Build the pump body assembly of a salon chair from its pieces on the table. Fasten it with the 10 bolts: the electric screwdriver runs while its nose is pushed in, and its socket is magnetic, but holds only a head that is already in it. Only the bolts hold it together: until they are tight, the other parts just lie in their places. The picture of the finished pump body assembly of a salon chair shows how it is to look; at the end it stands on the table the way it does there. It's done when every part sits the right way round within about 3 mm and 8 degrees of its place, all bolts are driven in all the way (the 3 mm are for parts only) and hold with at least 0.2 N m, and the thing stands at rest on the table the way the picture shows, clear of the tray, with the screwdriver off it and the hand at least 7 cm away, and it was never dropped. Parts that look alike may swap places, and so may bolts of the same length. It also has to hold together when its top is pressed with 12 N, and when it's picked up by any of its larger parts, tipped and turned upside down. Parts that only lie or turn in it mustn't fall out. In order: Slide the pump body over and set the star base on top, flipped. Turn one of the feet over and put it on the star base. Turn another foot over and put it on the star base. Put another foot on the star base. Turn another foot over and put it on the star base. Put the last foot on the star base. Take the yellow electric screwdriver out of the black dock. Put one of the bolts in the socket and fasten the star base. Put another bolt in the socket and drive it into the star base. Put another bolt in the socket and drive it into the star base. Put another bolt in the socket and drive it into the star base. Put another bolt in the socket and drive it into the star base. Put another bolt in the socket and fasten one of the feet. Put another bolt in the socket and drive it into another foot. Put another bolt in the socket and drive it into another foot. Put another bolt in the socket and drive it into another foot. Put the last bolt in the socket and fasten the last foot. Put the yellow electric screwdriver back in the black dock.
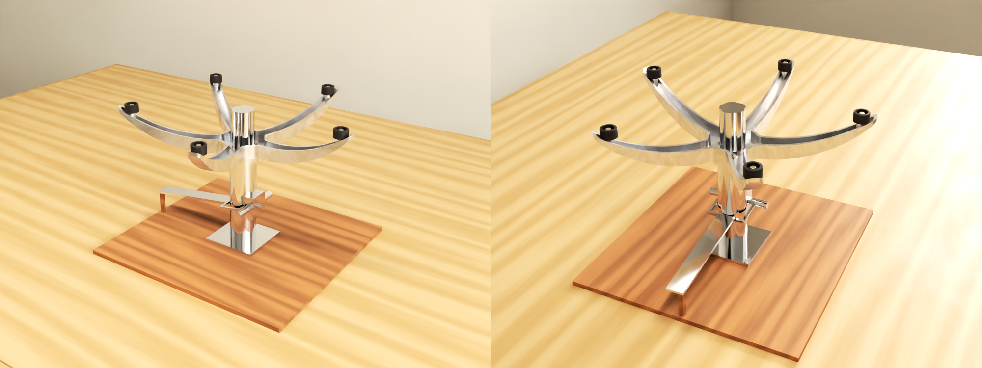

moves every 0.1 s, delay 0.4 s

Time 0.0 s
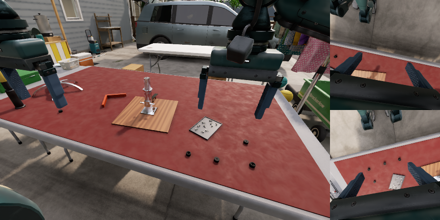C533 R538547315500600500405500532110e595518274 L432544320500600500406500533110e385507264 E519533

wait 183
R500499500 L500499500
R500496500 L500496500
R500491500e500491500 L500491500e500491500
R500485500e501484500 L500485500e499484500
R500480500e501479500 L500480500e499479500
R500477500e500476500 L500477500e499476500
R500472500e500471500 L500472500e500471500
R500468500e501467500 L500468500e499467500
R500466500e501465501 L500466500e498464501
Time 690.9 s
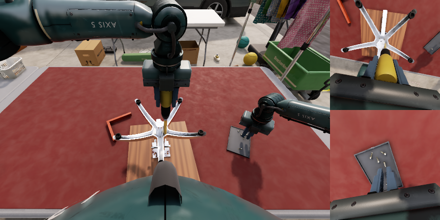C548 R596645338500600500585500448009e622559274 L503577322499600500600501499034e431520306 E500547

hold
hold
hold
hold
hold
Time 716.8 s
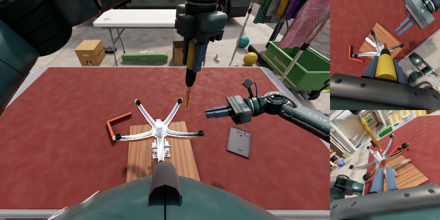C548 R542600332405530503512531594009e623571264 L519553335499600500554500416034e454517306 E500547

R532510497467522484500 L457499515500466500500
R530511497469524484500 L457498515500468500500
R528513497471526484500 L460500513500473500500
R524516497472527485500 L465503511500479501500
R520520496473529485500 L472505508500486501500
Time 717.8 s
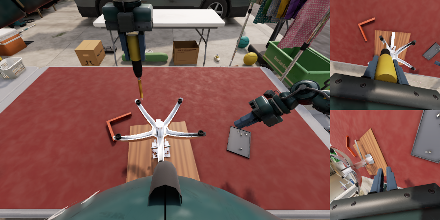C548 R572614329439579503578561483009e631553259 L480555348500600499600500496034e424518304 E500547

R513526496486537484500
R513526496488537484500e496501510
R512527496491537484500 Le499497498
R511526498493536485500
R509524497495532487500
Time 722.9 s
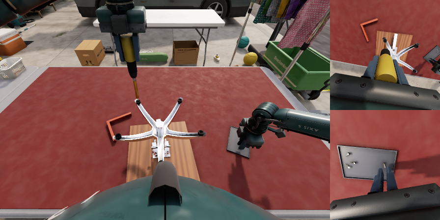C548 R586645325501600500490500401009e625558270 L477556349500600499600500499034e421518303 E500547

hold
hold
hold
hold
hold
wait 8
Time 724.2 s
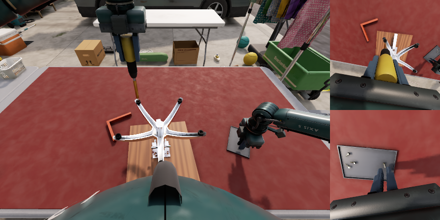C548 R586645325501600500490500401009e625558270 L477556349500600499600500499034e421518303 E500547

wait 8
L499500500
L499501502
L498502504
L498503505
L498505505
L498505503
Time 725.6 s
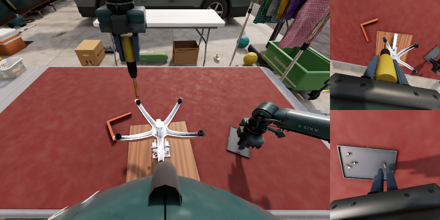C548 R586645325501600500490500401009e625558270 L476556349500600499600500499034e421518303 E500547

L499504501
L500503500
hold
hold
L499499500
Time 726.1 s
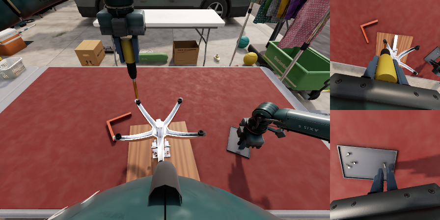C548 R586645325501600500490500401009e625558270 L476559351500600499600500499034e421520304 E500547

hold
L500499500
hold
hold
hold
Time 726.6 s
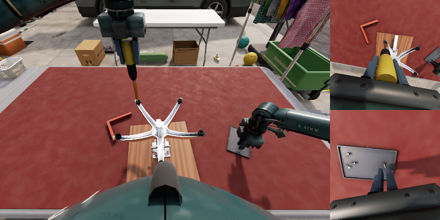C548 R586645325501600500490500401009e625558270 L475560351500600499600500499034e421520304 E500547

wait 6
L501499501
L501500501
L501501500
L500503500
L500503500
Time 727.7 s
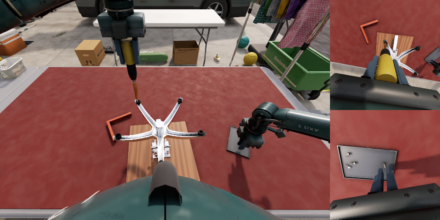C548 R586645325501600500490500401009e625558270 L475560351500600499600500499034e421520304 E500547

L500503500
L500499500
L500499500
hold
hold
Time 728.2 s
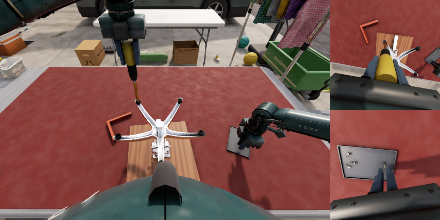C548 R586645325501600500490500401009e625558270 L476561352500600499600500499034e421521304 E500547

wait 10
L500498500
hold
L501498499
L501500499
L501501499
L500502500
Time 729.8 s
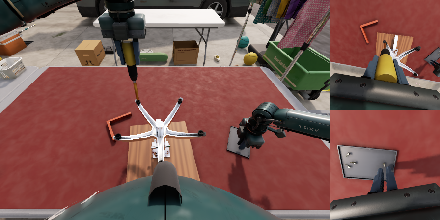C548 R586645325501600500490500401009e625558270 L476560352500600499600500499034e421520304 E500547

hold
hold
L500499498
hold
L499499500
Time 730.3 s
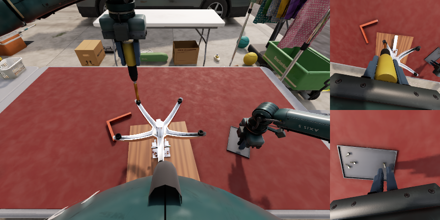C548 R586645325501600500490500401009e625558270 L476561352500600499600500499034e421521304 E500547

L500499501
L501499501
L501499500
hold
L499500499
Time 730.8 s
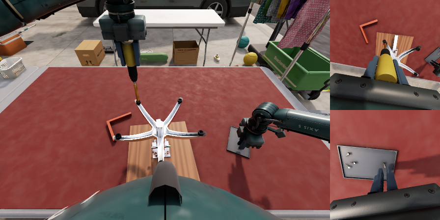C548 R586645325501600500490500401009e625558270 L476561351500600499600500499034e420521304 E500547

hold
hold
hold
hold
hold
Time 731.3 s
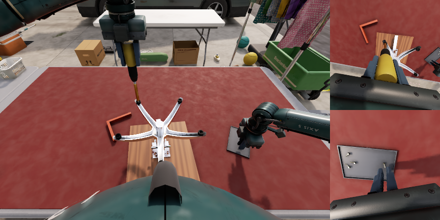C548 R586645325501600500490500401009e625558270 L476561351500600499600500499034e421521304 E500547

L500499500
hold
L500500501
L500501501
L500502501
L500502501
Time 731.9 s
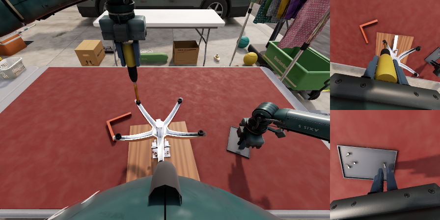C548 R586645325501600500490500401009e625558270 L476561351500600499600500499034e420521304 E500547

L500502501
L500499500
hold
hold
hold
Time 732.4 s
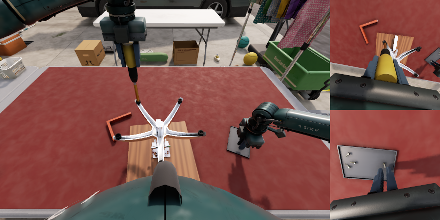C548 R586645325501600500490500401009e625558270 L476562352500600499600500499034e421521304 E500547

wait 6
L500499501
L499500502
L499500502
L499500502
L499500501501500500500
hold
hold
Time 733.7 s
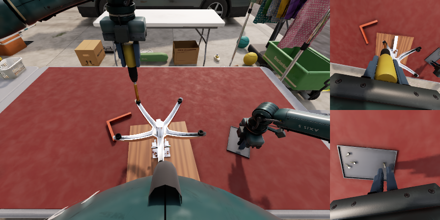C548 R586645325501600500490500401009e625558270 L476562352500600499600500499034e421521304 E500547

L501500500
L501500499
L502500498
L502500497
L503500497
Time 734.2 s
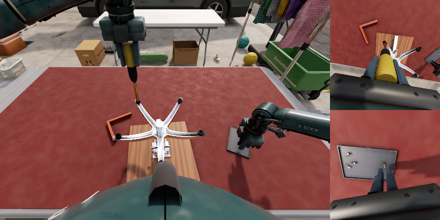C548 R586645325501600500490500401009e625558270 L475562352500600498600500499034e421522304 E500547

hold
hold
hold
L500500500
hold
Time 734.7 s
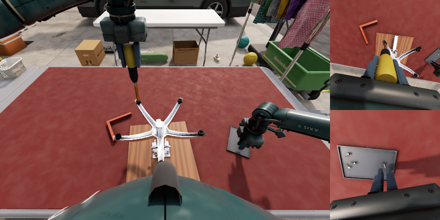C548 R586645325501600500490500401009e625558270 L476562351500600500600500499034e420521304 E500547

hold
hold
Le500508502
hold
hold
